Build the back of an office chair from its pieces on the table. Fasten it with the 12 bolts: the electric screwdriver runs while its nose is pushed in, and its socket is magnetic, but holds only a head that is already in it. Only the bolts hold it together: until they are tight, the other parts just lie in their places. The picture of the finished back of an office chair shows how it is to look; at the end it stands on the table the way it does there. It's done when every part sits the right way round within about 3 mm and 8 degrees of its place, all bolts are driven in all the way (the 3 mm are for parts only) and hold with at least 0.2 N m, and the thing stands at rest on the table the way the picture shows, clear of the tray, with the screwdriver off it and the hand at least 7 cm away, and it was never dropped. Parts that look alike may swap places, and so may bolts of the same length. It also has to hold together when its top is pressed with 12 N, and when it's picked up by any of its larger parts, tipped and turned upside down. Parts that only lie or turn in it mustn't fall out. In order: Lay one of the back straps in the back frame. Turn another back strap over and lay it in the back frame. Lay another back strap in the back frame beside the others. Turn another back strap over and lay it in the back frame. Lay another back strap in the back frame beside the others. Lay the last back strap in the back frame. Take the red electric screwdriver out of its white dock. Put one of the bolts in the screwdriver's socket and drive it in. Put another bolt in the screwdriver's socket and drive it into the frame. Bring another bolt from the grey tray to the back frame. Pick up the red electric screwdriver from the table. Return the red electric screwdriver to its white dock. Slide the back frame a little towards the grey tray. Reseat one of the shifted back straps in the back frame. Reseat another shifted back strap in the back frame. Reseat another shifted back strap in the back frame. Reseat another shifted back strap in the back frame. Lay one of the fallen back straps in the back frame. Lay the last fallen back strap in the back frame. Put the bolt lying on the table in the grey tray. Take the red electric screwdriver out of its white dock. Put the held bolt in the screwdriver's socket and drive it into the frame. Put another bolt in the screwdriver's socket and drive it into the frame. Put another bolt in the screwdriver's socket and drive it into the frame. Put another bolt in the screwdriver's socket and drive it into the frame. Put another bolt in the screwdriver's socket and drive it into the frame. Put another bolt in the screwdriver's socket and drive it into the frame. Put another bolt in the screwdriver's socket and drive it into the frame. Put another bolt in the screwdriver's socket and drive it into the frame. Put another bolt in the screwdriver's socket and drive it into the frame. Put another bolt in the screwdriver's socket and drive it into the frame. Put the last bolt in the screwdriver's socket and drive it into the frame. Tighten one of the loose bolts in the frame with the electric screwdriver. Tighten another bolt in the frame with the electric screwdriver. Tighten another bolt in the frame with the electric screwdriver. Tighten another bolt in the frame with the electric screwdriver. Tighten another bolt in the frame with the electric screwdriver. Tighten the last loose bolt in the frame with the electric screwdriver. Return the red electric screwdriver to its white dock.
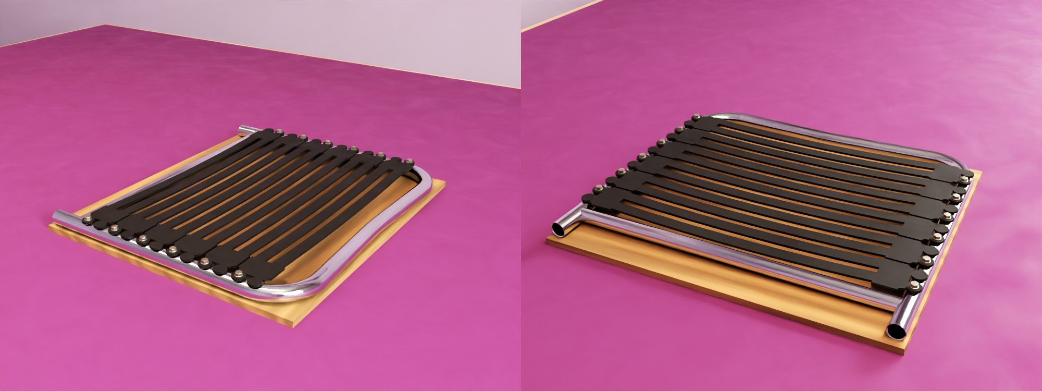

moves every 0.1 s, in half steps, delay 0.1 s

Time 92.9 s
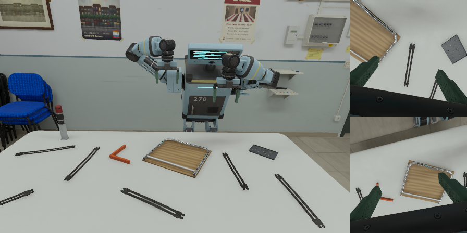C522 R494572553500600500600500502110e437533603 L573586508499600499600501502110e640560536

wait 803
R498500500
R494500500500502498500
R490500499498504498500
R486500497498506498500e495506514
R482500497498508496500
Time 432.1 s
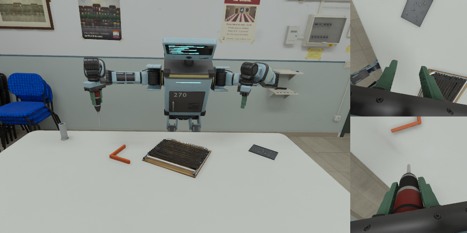C522 R398596520501600500456501410037e387574591 L608599528499600501457500410043e662570576

B510532501
B510531501
B509529500
B508526500
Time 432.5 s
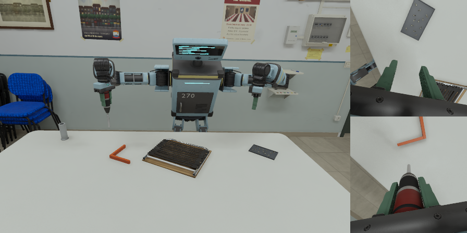C522 R413596516501600500456501410037e402574586 L622599524499600501457500410043e676570572

B507524500
B507521500
B506518500
B505515500
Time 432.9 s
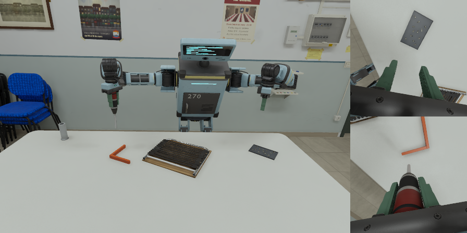C522 R423596513501600500456501410037e413574583 L633599521499600501457500410043e687570569

B503513500
B502510500
B502506500
hold
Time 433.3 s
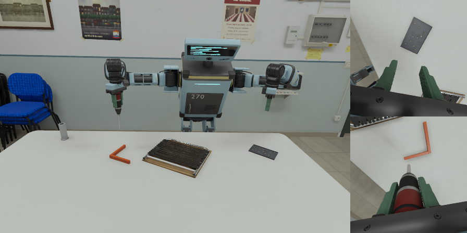C522 R429596512501600500456501410037e418574581 L638599520499600501457500410043e693570567

hold
hold
hold
hold
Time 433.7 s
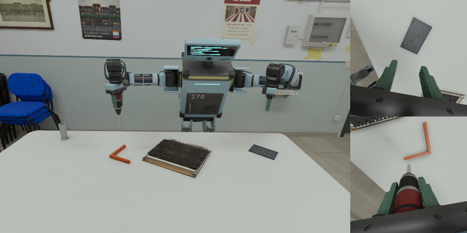C522 R428596511501600500456501410037e419574581 L638599520499600501457501410043e694570567

hold
hold
hold
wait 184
L500502500500500500465
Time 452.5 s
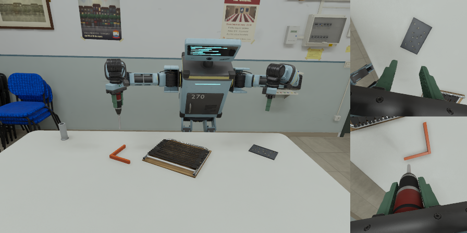C522 R428596511501600500456501410037e419574581 L638599520499600501457501410043e694570567

L500510502500508500500
L500520504500518500500
L502536502500532500500
L504552498500548500500
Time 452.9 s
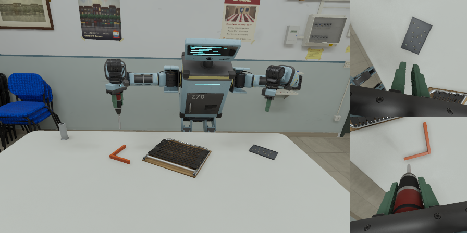C522 R428596511501600500456501410037e419574581 L638602520499600501448501414007e694571567

L504570500500564500500
L504584502500574500500
L506592506500580500500
L509590507498582502500e512526521
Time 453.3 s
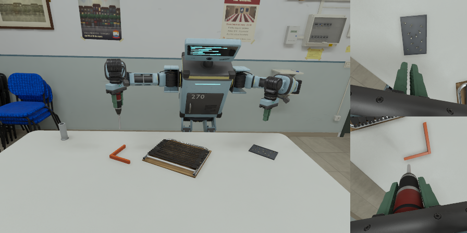C522 R428596511501600500456501410037e419574581 L639619520500600502413501450007e696577569

L509588507498582502500
L504588506500582500500
L502590504500580500500
L504590502498578500500
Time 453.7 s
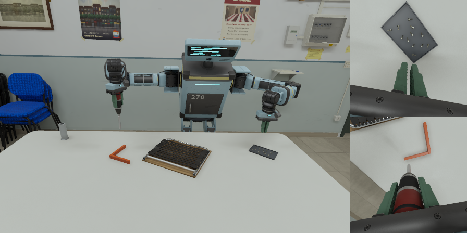C522 R428596511501600500456501410037e419575581 L641639521501600501401500511007e697584573

L509578507498570500500
L509564511500558500500e503512510
L509546509500542500500
L506528506500528500500
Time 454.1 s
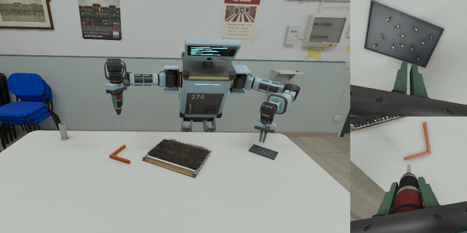C522 R429596511501600500456501410037e419574581 L642655523501600501417501556007e698589575

L504514504500514500500
hold
hold
hold
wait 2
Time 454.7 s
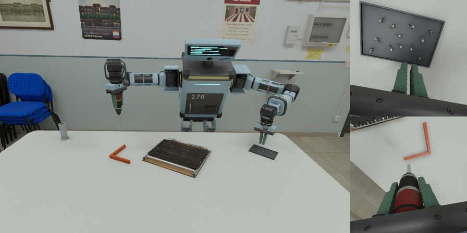C522 R428596511501600500456501410037e419574581 L643658523501600500423501564007e698589575

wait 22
L500500500500504500500
L498502500500514500500
L498502498500526500500
L498502496500544500500
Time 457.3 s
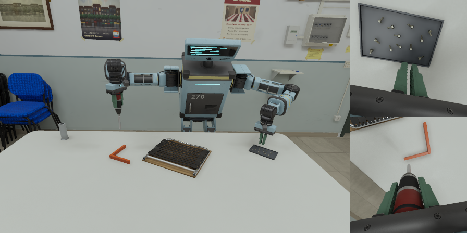C522 R428596511501600500456501410037e419574581 L643658523501600500426501567007e698589575

L496502494500560500500
L495504492500568500500
L495504492500570500500
L495502492500572500500e495494488
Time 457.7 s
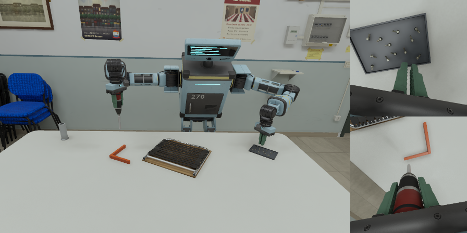C522 R428596511501600500456501410037e419574581 L642658522501600500460501592007e697590574

L496502494500572500500
L496502494500572500500
L496502494502572500500
L495504492502572500500
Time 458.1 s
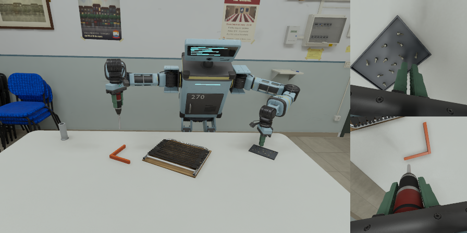C522 R428596511501600500456501410037e419574581 L641659520501600499514501599007e696589572

L495504492500570500500
L495504492500572500500e495494490
L495504492500572500500
L493504493500572500500
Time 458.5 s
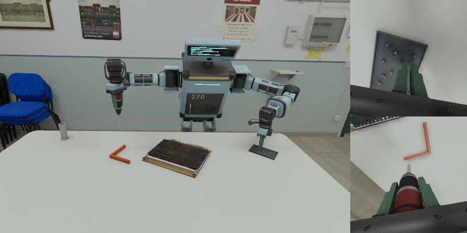C522 R428596511501600500456501410037e419574581 L639660518501600499564500577007e695589570

L493504493500572500500
L495504492500572500500
L495504492500572500500
L495504492500572500500e493494491
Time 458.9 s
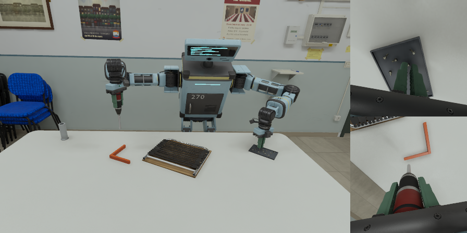C522 R428596511501600500456501410037e419574581 L638661516500600498595500532007e694589568

L494504494500572500500
L494504494500568500500
L496508494502562500500
L498508494500546500500
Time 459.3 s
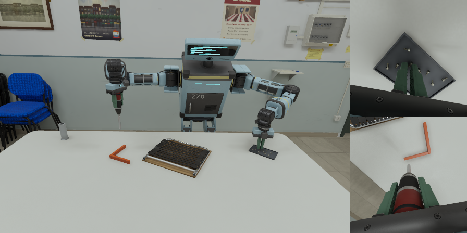C522 R428596511501600500456501410037e419574581 L636662515500600499598500478007e692589566

L498510498500530500500
L500510498500514500500
L500508498500504500500
hold
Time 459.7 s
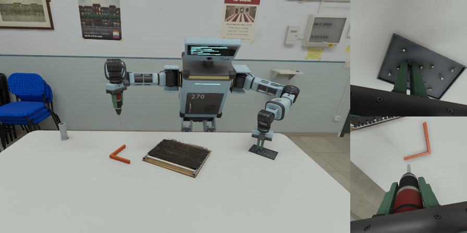C522 R428596511501600500456501410037e419574581 L636664514499600499589500455007e691590565

hold
hold
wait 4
L500502500500500500497
hold
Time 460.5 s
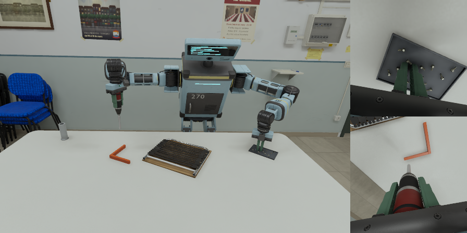C522 R428596511501600500456501410037e419574581 L635664514499600499589500454007e691590565

hold
hold
hold
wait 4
L502502500500500500509e502518506
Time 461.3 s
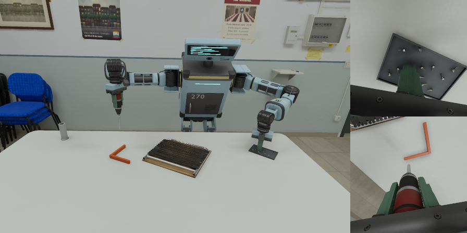C522 R428596511501600500456501410037e419574581 L635664514499600499589500454000e691590565

hold
hold
hold
hold
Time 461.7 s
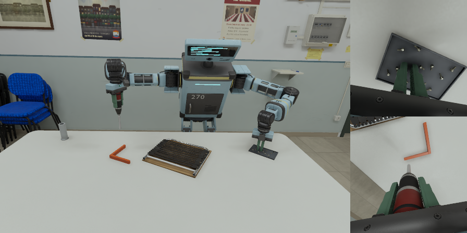C522 R429596511501600500456501410037e419574581 L636664514499600499589500454008e692592565

L498496500
L500490498
L499480492
L497474490
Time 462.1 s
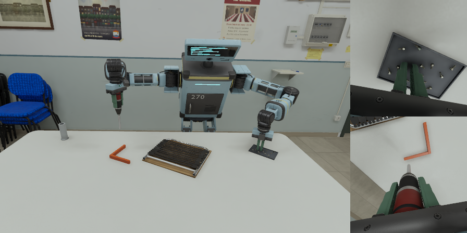C522 R428596511501600500456501410037e419574581 L635663514499600499589500454008e692592565

L495476490
L495482490
L498490494
L498496498
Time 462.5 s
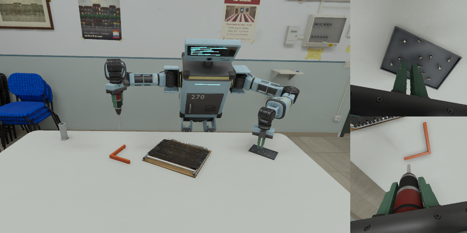C522 R428596511501600500456501410037e419574581 L635658512499600499589500454008e691590564

hold
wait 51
L502500500500498500500
L502500500500488500500
L502498500500474500500
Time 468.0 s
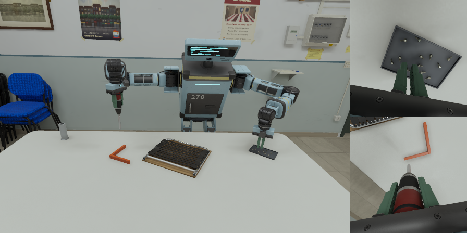C522 R428596511501600500456501410037e419574581 L634658512499600499589500455008e691590563

L504498500500454500500
L508500501500436500500
L510502501498420500500
L510500499498410500500
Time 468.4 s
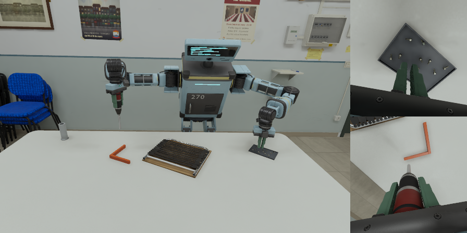C522 R428596511501600500456501410037e419574581 L635658511500600499599500487008e691591564

L512500499500404500500e504498506
L514500499500402500500
L514500499500404500500
L514502501500404500500
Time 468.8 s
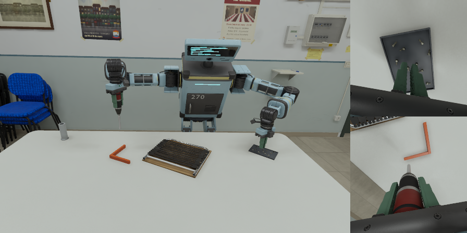C522 R428596511501600500456501410037e419574581 L638658511500600498583500555008e692591566

L512500501500404500500
L510500499500404500500
L510500499498404500500e505498508
L512500501500404500500
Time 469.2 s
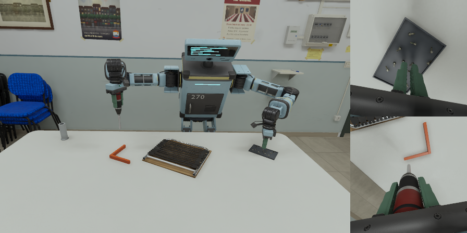C522 R428596511501600500456501410037e419574581 L641658511501600499524500597008e693593567

L514500499500404500500
L514502499500402500500
L512500499498402500500
L510502501500404500500e505498508
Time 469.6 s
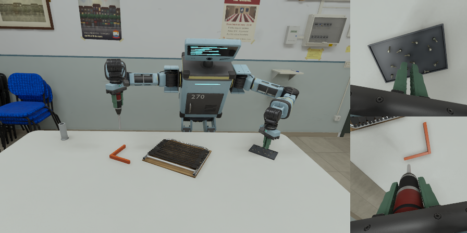C522 R428596511501600500456501410037e419574581 L645658511501600500452500588008e694593569

L510500501500404500500
L512498501500404500500
L512500501500404500500
L512500499500406500500
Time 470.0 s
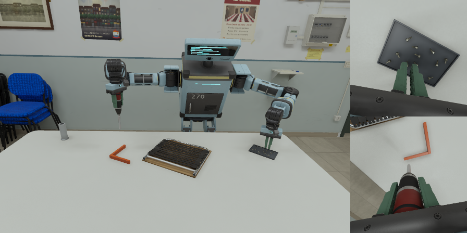C522 R428596511501600500456501410037e419574581 L647658512501600501406500533008e695593571

L510498499500418500500
L508500501500432500500e504496504
L506500500500452500500
L504500498500470500500
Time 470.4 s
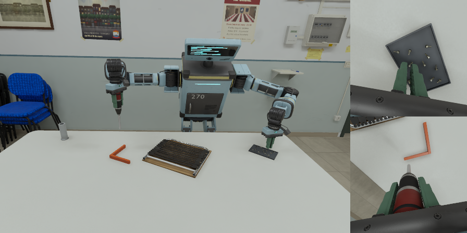C522 R428596511501600500456501410037e419574581 L649658512500600501404500471008e695593572

L502500500500486500500
L500500500500496500500
hold
L500500500
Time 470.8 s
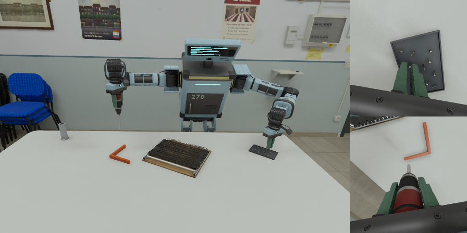C522 R428596511501600500456501410037e419574581 L649658512499600501410500457008e696593572

hold
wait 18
L500500500500500500505
L502502494500506500500
L503506488500512500500
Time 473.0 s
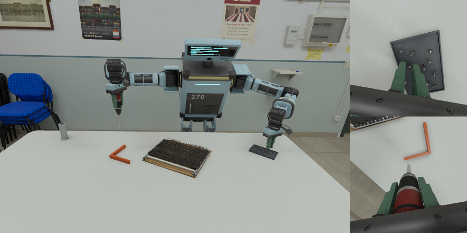C522 R428596511501600500456501410037e419574581 L649658512499600501409500458013e696593572

L506514477500522500500
L508520469500530500500
L508520471500526500500
L506520479498520498500
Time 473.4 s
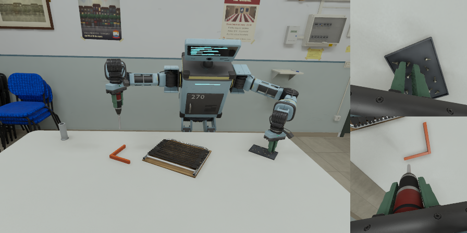C522 R428596511501600500456501410037e419574581 L651661506500600502403500475013e694595569

L505516490
L502510496500504500500
hold
L500502500
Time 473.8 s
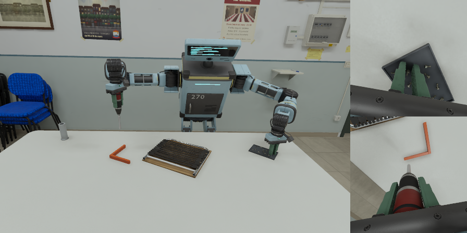C522 R428596511501600500456501410037e419574581 L651664504500600501402501482013e692596568

hold
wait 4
L500502500500500500497
hold
L500502502500500500497
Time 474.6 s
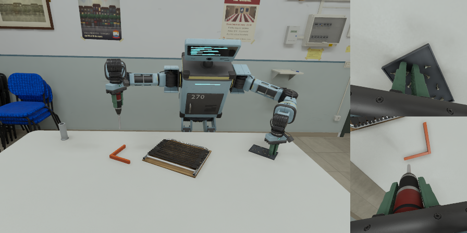C522 R428596511501600500456501410037e419574581 L651664504500600501402501482010e692596568

hold
L500502500500500500497
hold
hold
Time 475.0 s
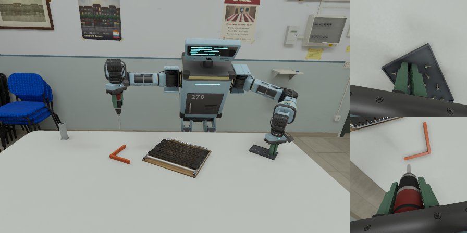C522 R428596511501600500456501410037e419574581 L651664504500600501402501482006e692596568

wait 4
Le497522508
hold
hold
L502498502500498500500
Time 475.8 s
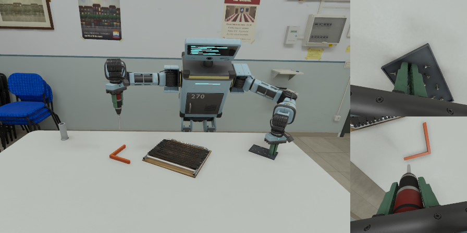C522 R428596511501600500456501410037e419574581 L651664504500600501402500482006e692599568

L502494502500496500500
L502490498500482500500
L504488498500466500500
L504492496500450500500
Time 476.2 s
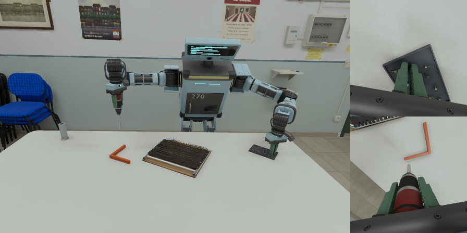C522 R428596511501600500456501410037e419574581 L652663504500600501404500472006e692599569

L504498496500440500500
L504506498500450500500
L504510500500468500500
L502510500500484500500
